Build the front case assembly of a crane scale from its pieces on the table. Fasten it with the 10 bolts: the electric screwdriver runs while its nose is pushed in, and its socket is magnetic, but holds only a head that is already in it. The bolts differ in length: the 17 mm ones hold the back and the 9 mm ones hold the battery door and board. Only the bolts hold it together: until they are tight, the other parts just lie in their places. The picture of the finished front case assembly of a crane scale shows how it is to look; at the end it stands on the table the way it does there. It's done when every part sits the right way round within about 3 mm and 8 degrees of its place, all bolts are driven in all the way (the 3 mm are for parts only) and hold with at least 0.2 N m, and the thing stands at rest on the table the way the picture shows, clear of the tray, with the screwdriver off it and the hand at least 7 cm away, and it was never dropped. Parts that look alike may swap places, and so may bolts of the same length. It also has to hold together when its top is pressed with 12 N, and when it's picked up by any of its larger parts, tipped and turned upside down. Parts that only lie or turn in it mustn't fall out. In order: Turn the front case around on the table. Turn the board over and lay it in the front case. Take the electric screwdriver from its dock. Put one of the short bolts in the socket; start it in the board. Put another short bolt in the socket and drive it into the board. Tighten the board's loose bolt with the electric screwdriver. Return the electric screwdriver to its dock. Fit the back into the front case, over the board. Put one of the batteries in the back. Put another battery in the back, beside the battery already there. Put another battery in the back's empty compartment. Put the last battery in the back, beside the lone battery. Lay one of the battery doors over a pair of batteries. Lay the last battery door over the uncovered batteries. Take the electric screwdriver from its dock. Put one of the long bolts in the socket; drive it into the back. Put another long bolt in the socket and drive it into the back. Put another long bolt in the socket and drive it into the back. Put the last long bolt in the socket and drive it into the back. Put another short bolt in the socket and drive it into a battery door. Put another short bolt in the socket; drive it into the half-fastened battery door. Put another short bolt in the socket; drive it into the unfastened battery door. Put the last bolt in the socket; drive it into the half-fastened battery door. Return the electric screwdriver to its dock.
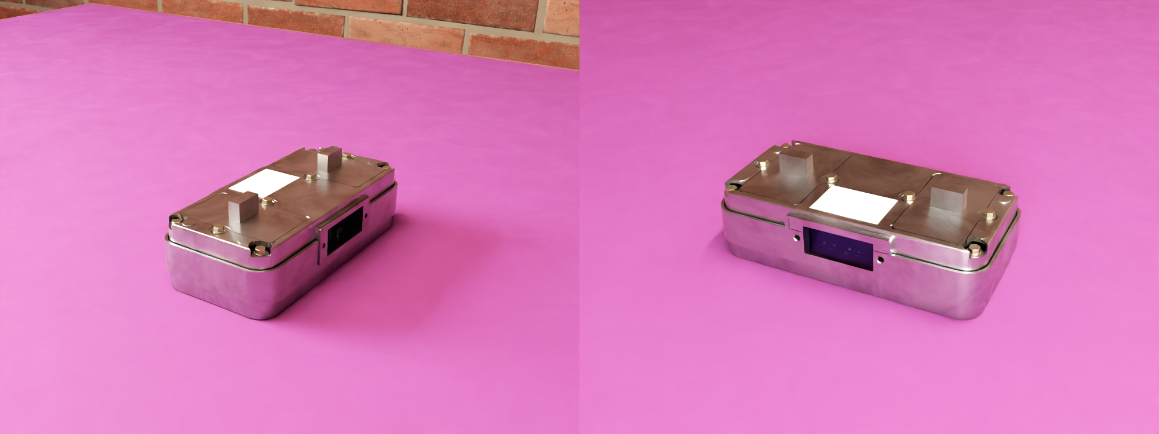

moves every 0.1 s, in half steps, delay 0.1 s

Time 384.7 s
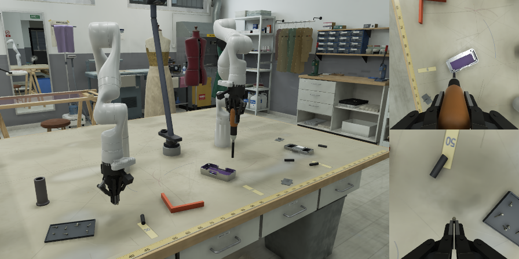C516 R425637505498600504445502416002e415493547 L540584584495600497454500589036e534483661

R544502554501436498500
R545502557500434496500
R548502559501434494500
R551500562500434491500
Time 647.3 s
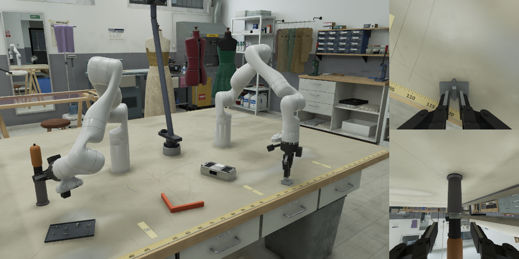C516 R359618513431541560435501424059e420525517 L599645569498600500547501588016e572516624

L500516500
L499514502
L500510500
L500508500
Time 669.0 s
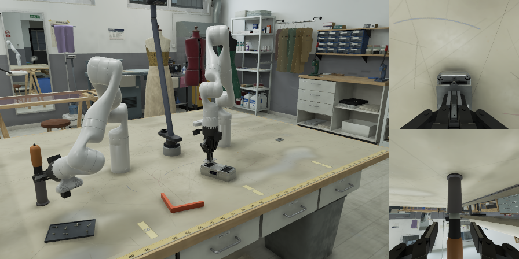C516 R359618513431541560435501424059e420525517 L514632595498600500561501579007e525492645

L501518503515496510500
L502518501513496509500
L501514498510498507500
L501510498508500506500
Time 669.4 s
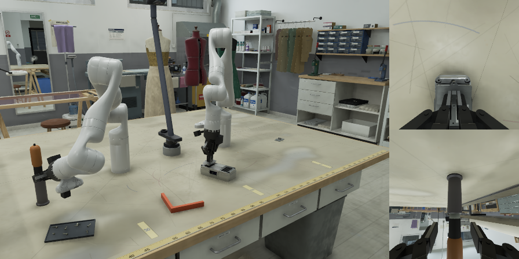C516 R359618513431541560435501424059e420525517 L514635595492599509559498581007e529496638

L503508499506500505500
hold
L498502499
L496502498499500497500
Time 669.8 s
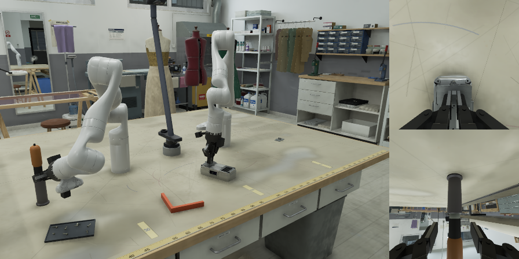C516 R359618513431541560435501424059e420525517 L514637595489599512559497580007e530498636

L496502498497500496500
L500502500494500503500
L504500500491500509500
L505498498495500509500
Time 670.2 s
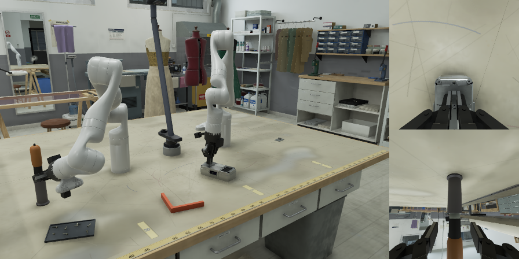C516 R359618513431541560435501424059e420525517 L514637595488599509559499581007e532497637

L504500497499500502500
L501502498496500491500
L500504500490500484500
L500502500489500486500
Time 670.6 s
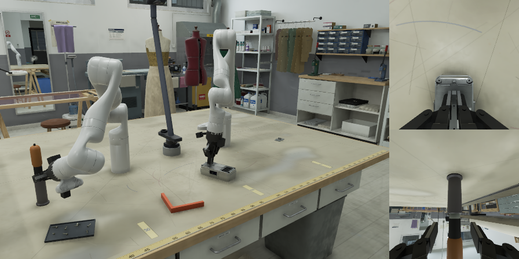C516 R359618513431541560435501424059e420525517 L514637594490599506559501580007e529496639

L499504502491500491500
L500504500496500495500
hold
hold
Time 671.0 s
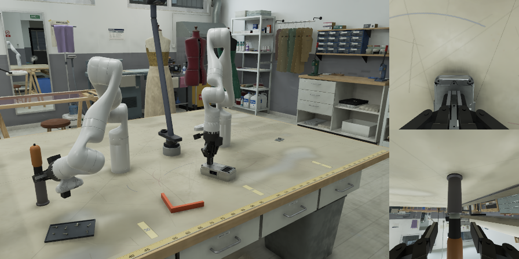C516 R359618513431541560435501424059e420525517 L514638595496600501559502580007e525495641

hold
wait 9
L500504500500500500509
hold
hold
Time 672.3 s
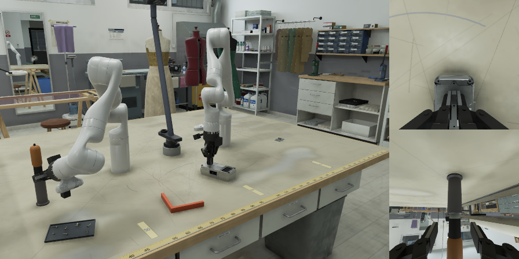C516 R359618513431541560435501424059e420525517 L514638594496600501559502580017e525495641

hold
hold
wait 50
L502494501
L502478501
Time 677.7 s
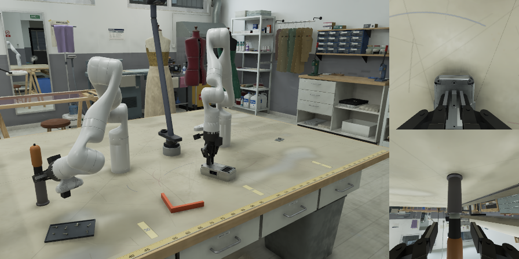C516 R359618513431541560435501424059e420525517 L514638595496600501559501580017e525495641

L507458504
L521442511
L545448526
L570470543500502500500
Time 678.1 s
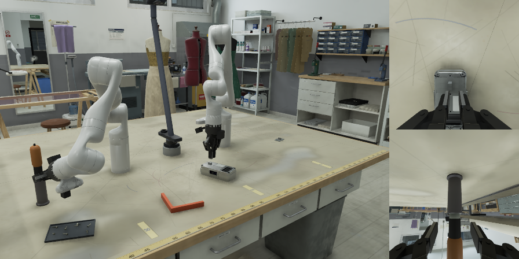C516 R359618513431541560435501424059e420525517 L519627597496600500559502580017e529489650

L585490553
L590496553
L590494553
L592496557501502498500
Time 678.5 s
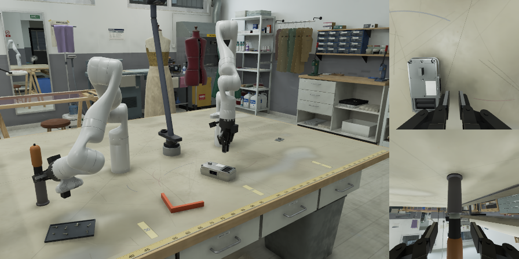C516 R359618513431541560435501424059e420525517 L538626609496600501560502580017e539484658

L590494556
L590494556500502500500
L591494554
L590496556501502498500
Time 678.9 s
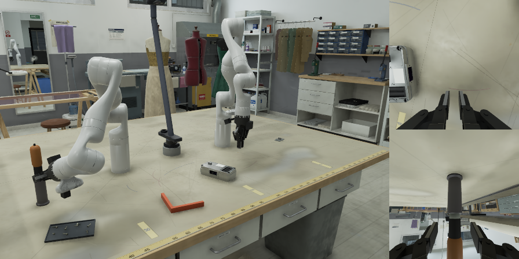C516 R359618513431541560435501424059e420525517 L558625621496600500561502579016e547481666

L589496559
L587498563
L583500566
L580500568500502500500
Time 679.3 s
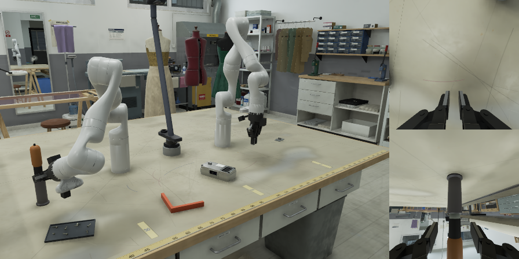C516 R359618513431541560435501424059e420525517 L577624634497600501562502578017e554480673

L578502572
L573504576501502498500
L569506581
L566506581
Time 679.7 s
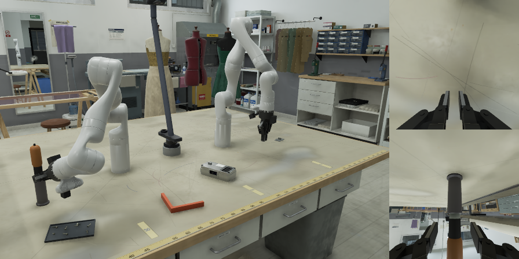C516 R359618513431541560435501424059e420525517 L593625650497600501564501577017e560480678

L562510584501502498500
L556512588
L553512593
L550514596500500500500
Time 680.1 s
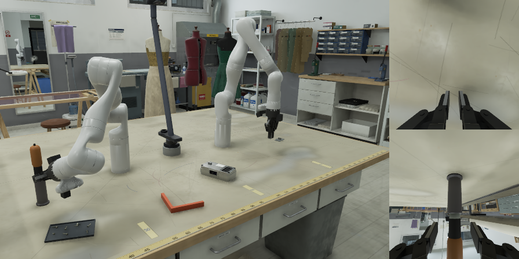C516 R359618513431541560435501424059e420525517 L605627669498600501564501576017e567480683

L548516595498502499500
L548516595
L547516596501502498500
L547518596
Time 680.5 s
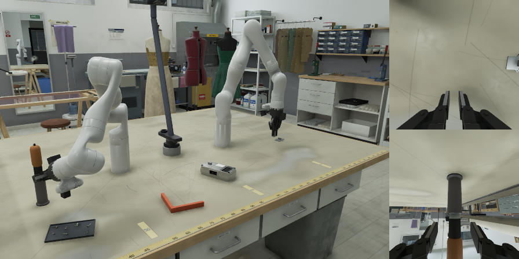C516 R359618513431541560435501424059e420525517 L615631690498600500566501575017e577482691

L548518595
L544516593
L544516593500502500500
L543516595
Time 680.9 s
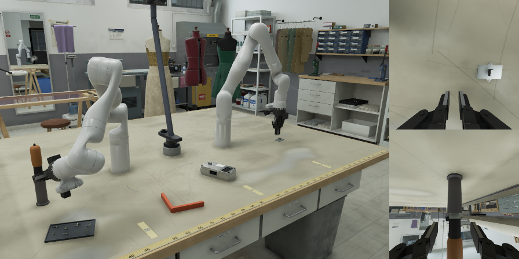C516 R359618513431541560435501424059e420525517 L625634710498600500566501575017e587486701

L542518589501502498500
L536520577
L529524558
L518526534e532522517
